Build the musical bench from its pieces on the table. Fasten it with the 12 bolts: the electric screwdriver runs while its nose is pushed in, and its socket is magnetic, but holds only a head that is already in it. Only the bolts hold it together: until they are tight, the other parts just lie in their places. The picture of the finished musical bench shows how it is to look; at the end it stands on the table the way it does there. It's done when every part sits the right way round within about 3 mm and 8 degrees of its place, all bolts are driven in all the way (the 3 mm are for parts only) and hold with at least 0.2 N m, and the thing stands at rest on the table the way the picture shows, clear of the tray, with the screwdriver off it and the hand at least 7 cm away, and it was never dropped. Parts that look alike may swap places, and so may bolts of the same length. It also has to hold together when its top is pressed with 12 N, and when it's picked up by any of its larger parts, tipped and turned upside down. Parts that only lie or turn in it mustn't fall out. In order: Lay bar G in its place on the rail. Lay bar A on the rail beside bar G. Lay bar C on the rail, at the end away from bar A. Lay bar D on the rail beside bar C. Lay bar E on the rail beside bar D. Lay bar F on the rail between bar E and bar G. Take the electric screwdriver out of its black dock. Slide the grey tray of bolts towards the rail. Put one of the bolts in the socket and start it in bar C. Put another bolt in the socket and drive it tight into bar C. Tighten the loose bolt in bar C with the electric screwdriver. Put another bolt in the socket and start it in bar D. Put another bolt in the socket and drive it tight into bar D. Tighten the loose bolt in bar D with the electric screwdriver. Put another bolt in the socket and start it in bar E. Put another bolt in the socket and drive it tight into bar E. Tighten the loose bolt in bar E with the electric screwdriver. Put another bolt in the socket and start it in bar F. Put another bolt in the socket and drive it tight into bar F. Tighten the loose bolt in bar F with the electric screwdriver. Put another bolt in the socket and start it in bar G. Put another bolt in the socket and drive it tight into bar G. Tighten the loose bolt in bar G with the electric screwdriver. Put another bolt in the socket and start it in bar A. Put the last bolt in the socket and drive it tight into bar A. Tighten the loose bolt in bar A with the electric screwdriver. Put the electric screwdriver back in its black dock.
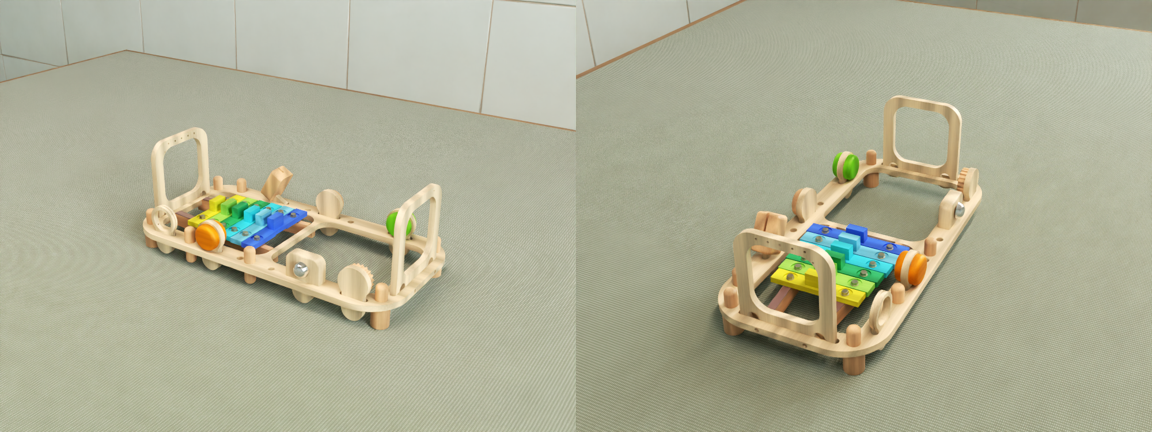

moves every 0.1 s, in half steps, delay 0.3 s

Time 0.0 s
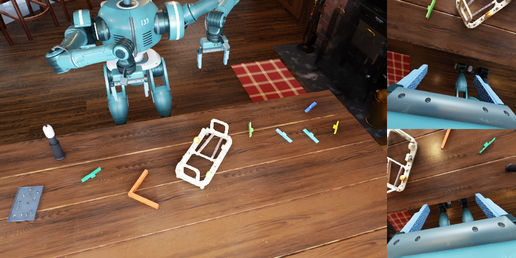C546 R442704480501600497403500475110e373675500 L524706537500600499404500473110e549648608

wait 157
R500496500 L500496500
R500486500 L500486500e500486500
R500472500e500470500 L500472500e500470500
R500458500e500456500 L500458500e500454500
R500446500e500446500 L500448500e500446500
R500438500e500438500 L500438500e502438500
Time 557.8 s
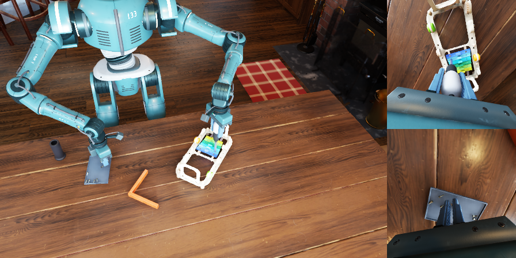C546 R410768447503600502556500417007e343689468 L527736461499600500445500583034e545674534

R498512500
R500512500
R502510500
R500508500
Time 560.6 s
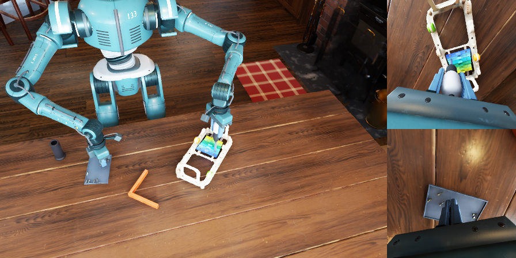C546 R408769446503600502556500417002e342689469 L527736461499600500445500583034e545674534

hold
hold
hold
hold
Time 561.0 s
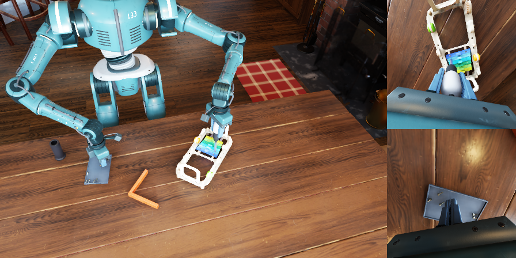C546 R408769446503600502556500417002e342689469 L527736461499600500445500583034e545674534

hold
hold
hold
hold
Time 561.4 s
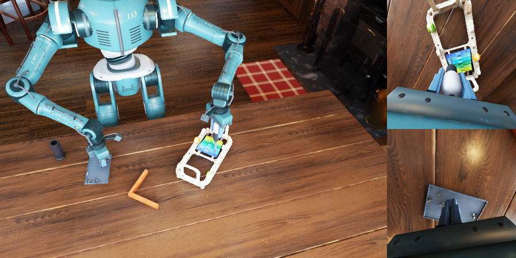C546 R408769446503600502556500417002e342689469 L527736461499600500445500583034e545674534

hold
hold
hold
hold
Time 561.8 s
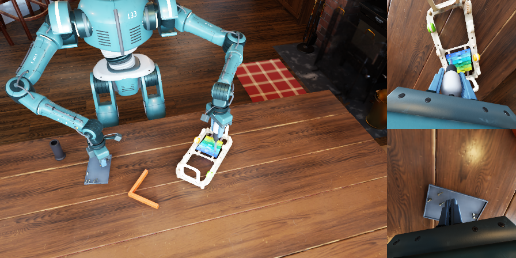C546 R408769446503600502556500417002e342689469 L527736461499600500445500583034e545674534

hold
hold
hold
hold
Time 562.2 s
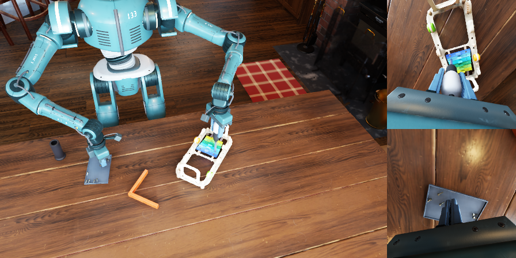C546 R408769446503600502556500417002e342689469 L527736461499600500445500583034e545674534

hold
hold
hold
hold
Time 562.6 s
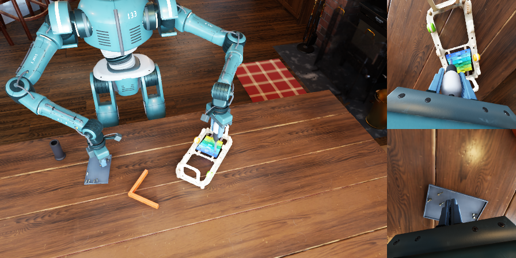C546 R408769446503600502556500417002e342689469 L527736461499600500445500583034e545674534

hold
hold
hold
hold
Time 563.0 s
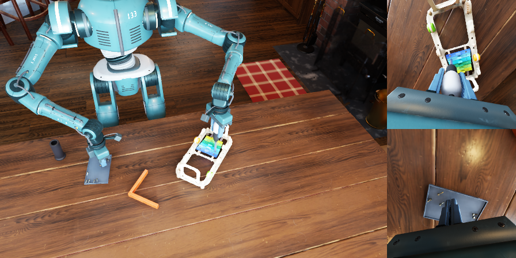C546 R408769446503600502556500417002e342689469 L527736461499600500445500583034e545674534

hold
hold
hold
hold
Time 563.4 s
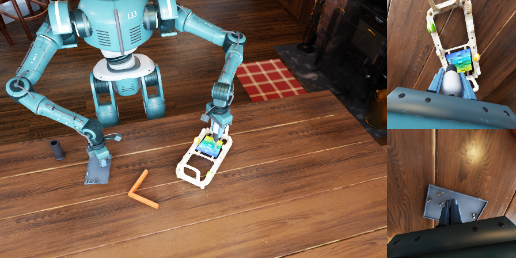C546 R408769446503600502556500417002e342689469 L527736461499600500445500583034e545674534

hold
hold
hold
hold
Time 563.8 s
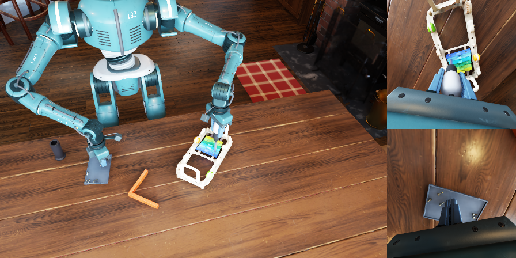C546 R408769446503600502556500417002e342689469 L527736461499600500445500583034e545674534

hold
hold
hold
hold
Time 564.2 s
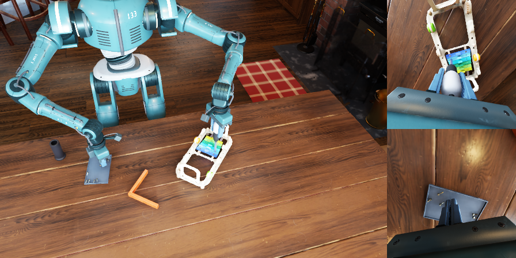C546 R408769446503600502556500417002e342689469 L527736461499600500445500583034e545674534

hold
hold
hold
hold
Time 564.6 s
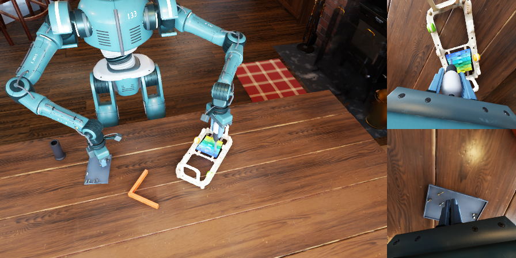C546 R408769446503600502556500417002e342689469 L527736461499600500445500583034e545674534

hold
hold
hold
hold
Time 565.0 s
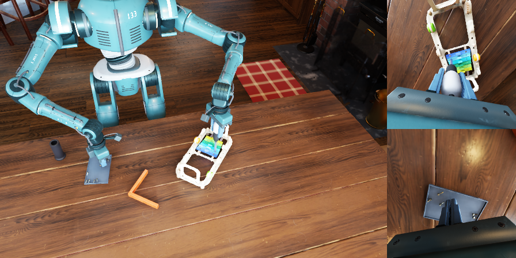C546 R408769446503600502556500417002e342689469 L527736461499600500445500583034e545674534

hold
hold
hold
R500494500 L496498501499500496500
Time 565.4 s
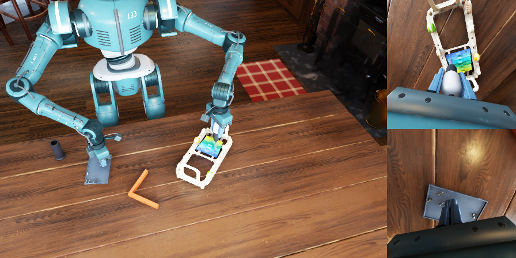C546 R408769446503600502556500417002e342689469 L527736461499600500445500583034e545674534

R500488500 L490498500500500492500
R502482502500510500500 L482500499501500484500
R505480503498524502500 L475500499502500477500
R509480506499542504500 L469502500501500471500
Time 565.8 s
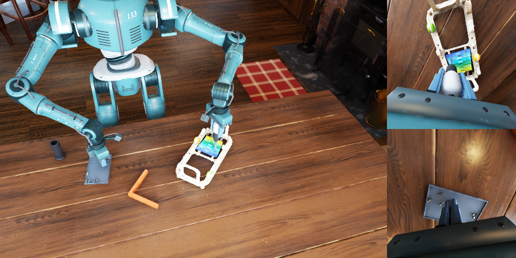C546 R408768446503600502556500417002e342689469 L527736461500600500445500583034e545674534

R514482508497560507500 L463504499502500467500
R518488511498580509500 L460508495503500465500
R521494512500594510500 L461508497501500465500
R521498514502600512500e534514498 L469504498501500473500
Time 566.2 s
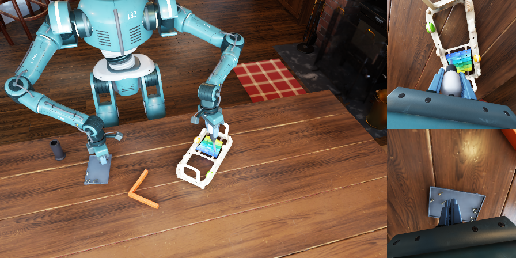C546 R409764447502600501541500409002e342688468 L522736460516599500445509583034e542674529

R519498517502602512500 L477494498501500482500
R522496518504602509500 L484480499500500490500
R524498518506602509500 L486466501
R528496517507602507500 L488444500499500506500
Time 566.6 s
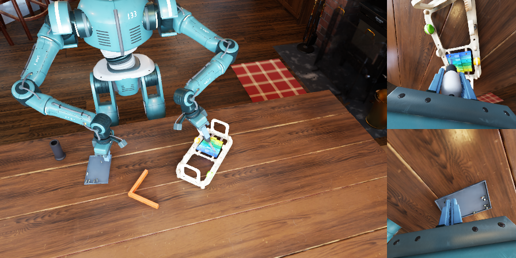C546 R414763449495600502478500402002e348691468 L515738460540592502449521584034e536675520

R528496517507602507500e515516505 L485430497500500512500
R526498517509602504500 L484426499500500520500
R528500517511602502500 L480430502497498529500
R528500519518598499500 L476444503497492539500e520480521
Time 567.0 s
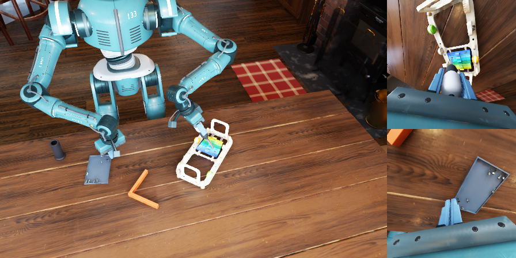C546 R420762452492599511418500443002e354695469 L512731460542591502450522583034e535673518

R530496519526594495500e489522516 L464460503496484544500
R530496517533582490500 L450476503495472540500
R532494516539570482500 L434488506494458532500
R532494518544558473500 L418500509496446519500
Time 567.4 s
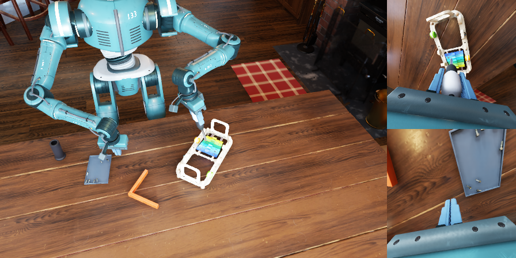C546 R426762455502597522401500512002e354700471 L507717460523597501444512582034e538668521

R531490514543552467500 L408504507498438509500
R531490510540546462500 L405506504500434502500
R530488508538546456500 L403508506500430500500
R530488508534544453500 L406510508500430500500
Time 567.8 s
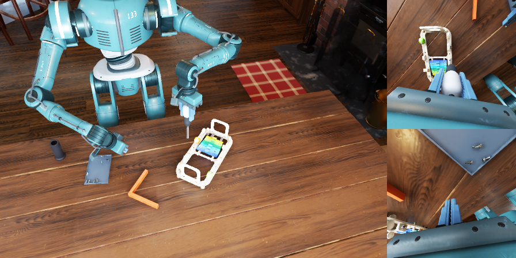C546 R432761458530586540421499561002e351706476 L494714461500600500422500562034e538670521

R530488507529544452500 L406512508500432500500
R536488505526542452500 L414512506500438500500e454508462
R542488506522540453500 L428510508500446502500e463490466
R547492509516532464500e512540555 L448506506500460502500
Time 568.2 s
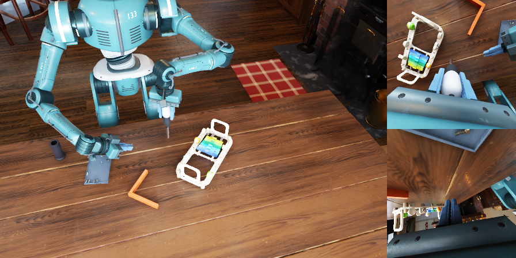C546 R438759460567559545445499583002e345714486 L474716462500600499402500518034e529674512

R549496513508520478500 L464504503500474500500
R549500511502510489500 L482502499500486500500
R543506512 L494502501
R532506508
